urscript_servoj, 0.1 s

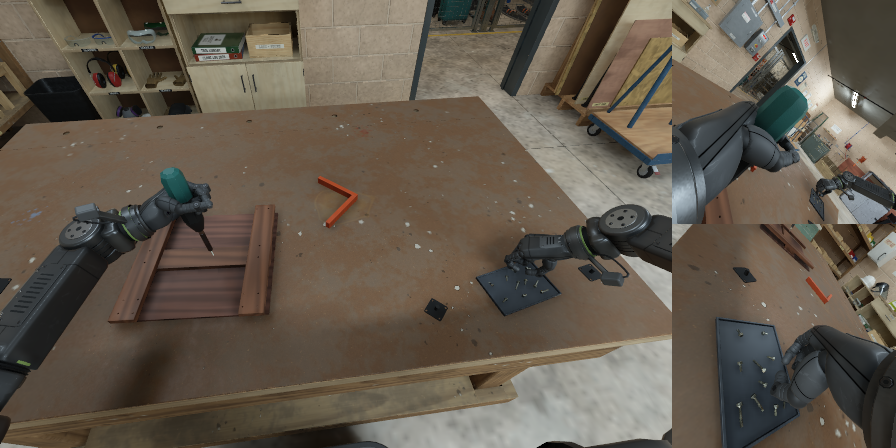R joints 57 80 -86 79 134 -49 -86, 435 -454 25, 0 0 -100, 52 85 0, 4, tips 14 27 90, 15 51 92, 5 37 62, -8 34 55, -18 32 50. L joints 28 43 -28 84 145 -53 -4, 536 163 224, -26 -96 6, -96 25 -11, 0, tips 14 -25 105, 17 -31 98, 5 -36 69, -8 -32 67, -20 -31 65. Torso joints 688. Base. Camera 131 -10 595, 65 -8 -76, -12 -99 0
servoj([0.9961, 1.4005, -1.5091, 1.3804, 2.3345, -0.8522, -1.5015]) # right
rq_move(243) # right
set_thumb([0.014, 0.027, 0.090]) # right
set_index([0.015, 0.051, 0.092]) # right
set_middle([0.005, 0.037, 0.062]) # right
set_ring([-0.008, 0.034, 0.055]) # right
set_little([-0.018, 0.032, 0.050]) # right
servoj([0.4813, 0.7573, -0.4825, 1.4628, 2.5298, -0.9260, -0.0758]) # left
rq_move(255) # left
set_thumb([0.014, -0.025, 0.105]) # left
set_index([0.017, -0.031, 0.098]) # left
set_middle([0.005, -0.036, 0.069]) # left
set_ring([-0.008, -0.032, 0.067]) # left
set_little([-0.020, -0.031, 0.065]) # left
set_torso([0.688])
set_base([0.000, 0.000, 0.0000])

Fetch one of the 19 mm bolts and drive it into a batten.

servoj([0.9971, 1.4022, -1.5088, 1.3818, 2.3340, -0.8535, -1.5006]) # right
set_thumb([0.015, 0.028, 0.091]) # right
set_index([0.015, 0.050, 0.091]) # right
set_ring([-0.009, 0.034, 0.055]) # right
servoj([0.4775, 0.6904, -0.5069, 1.5418, 2.4296, -0.8220, -0.0209]) # left
set_thumb([0.017, -0.046, 0.099]) # left
set_index([0.019, -0.016, 0.088]) # left
set_middle([0.005, -0.037, 0.062]) # left
set_ring([-0.009, -0.034, 0.055]) # left
set_little([-0.018, -0.033, 0.050]) # left
set_base([0.000, 0.000, 0.0001])
